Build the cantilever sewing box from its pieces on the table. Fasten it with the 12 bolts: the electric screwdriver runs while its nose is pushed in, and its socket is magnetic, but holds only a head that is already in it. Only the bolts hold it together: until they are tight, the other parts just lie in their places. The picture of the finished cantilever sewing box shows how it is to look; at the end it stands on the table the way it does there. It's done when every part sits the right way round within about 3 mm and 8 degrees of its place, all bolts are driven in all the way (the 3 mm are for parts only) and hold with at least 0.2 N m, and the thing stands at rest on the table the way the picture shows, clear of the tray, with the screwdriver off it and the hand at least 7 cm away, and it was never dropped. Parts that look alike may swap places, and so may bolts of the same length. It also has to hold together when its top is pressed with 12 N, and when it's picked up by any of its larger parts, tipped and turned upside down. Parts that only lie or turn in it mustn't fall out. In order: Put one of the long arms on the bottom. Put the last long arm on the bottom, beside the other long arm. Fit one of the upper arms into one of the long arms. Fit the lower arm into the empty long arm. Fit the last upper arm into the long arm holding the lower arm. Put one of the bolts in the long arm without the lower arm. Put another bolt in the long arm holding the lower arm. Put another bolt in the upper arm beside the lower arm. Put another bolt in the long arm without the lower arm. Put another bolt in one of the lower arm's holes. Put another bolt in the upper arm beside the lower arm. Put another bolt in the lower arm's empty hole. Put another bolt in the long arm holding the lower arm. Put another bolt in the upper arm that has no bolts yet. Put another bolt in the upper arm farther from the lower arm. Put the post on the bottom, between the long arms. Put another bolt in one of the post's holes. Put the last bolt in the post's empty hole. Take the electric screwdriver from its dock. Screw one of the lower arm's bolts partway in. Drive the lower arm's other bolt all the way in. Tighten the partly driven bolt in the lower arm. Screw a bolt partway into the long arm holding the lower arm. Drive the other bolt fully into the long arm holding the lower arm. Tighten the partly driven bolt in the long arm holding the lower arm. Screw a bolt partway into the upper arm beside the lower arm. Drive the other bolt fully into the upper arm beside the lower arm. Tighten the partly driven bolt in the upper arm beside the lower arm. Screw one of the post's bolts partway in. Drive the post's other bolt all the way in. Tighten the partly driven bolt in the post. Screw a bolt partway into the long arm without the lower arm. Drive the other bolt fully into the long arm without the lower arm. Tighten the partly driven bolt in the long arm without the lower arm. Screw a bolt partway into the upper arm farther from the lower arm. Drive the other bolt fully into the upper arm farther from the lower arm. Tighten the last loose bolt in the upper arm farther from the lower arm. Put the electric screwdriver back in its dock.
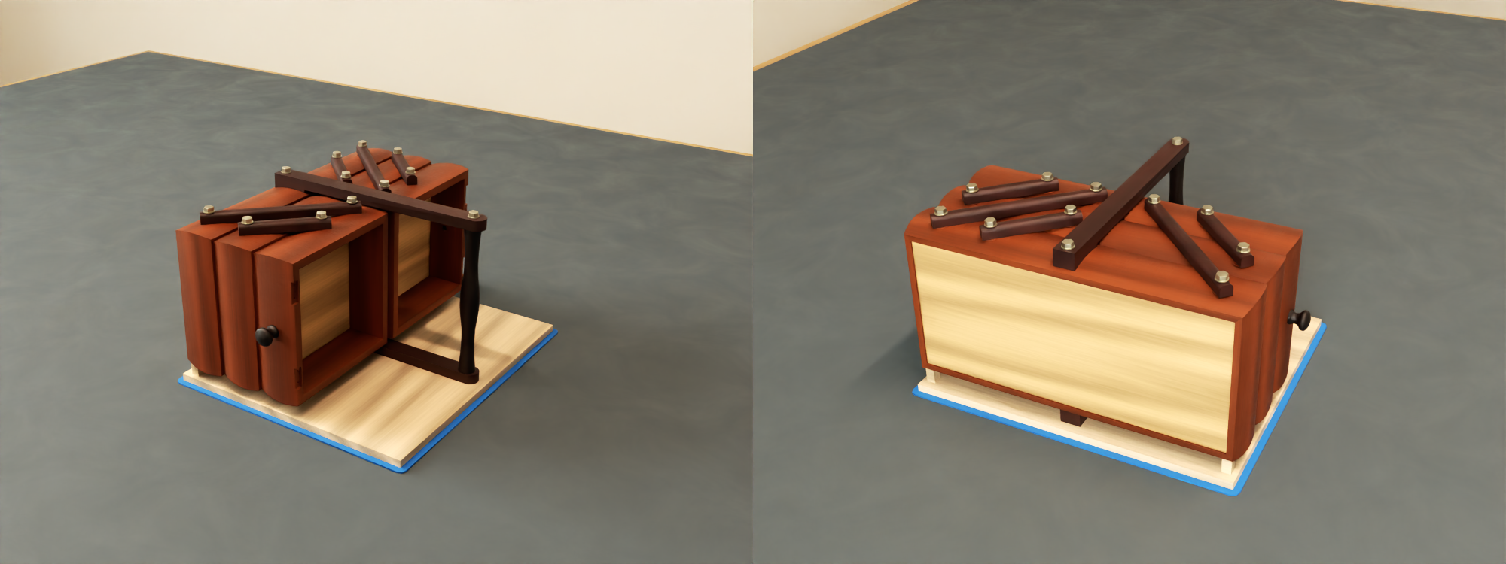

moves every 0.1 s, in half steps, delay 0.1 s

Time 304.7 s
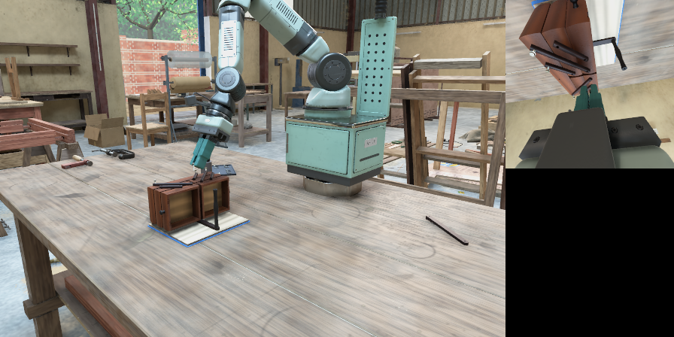C515 R464558478463585462572500430007e494439543

R500516500
hold
hold
hold
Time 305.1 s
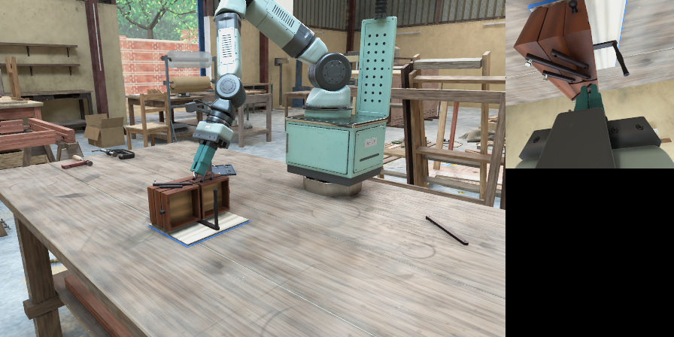C515 R465562478463585462572499430007e491443544

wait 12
R498502499
R495504497
R494504493
R494504491
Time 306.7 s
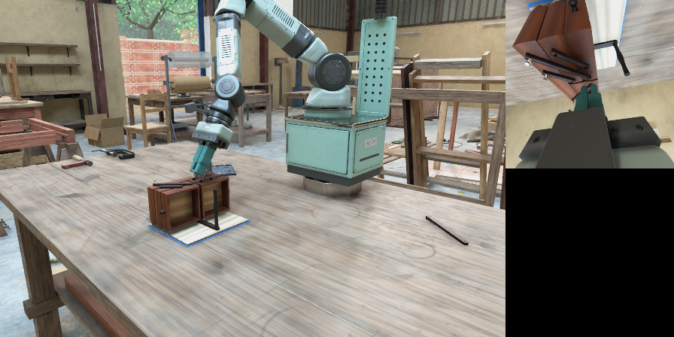C515 R464562478463585462572499430007e491443543

R492506492
R492506494
R494506493
R499506496
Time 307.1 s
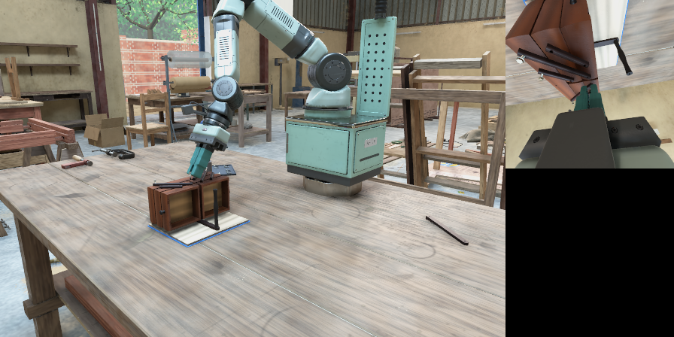C515 R462563476463585462572500430007e490445542

R500506500
R500504500
R500504500
hold
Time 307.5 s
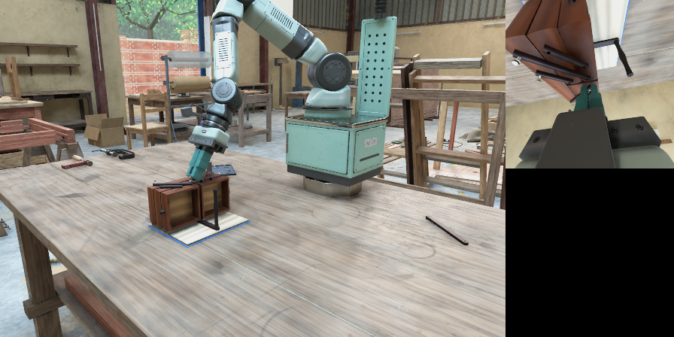C515 R462564476463585462572499430007e489446542

R500502500
R500502500
hold
R500502500
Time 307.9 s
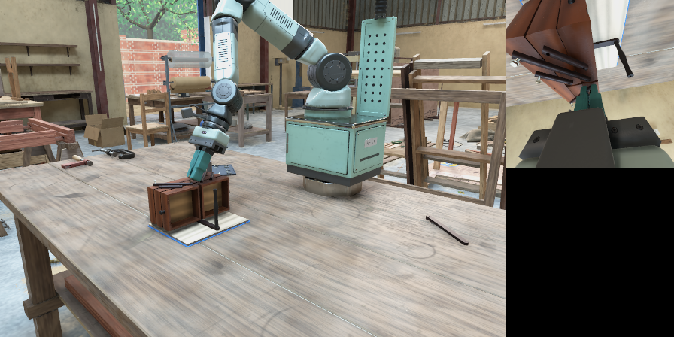C515 R462565476463585462572499430007e489446542

R500504500
hold
R500502500
R500502500
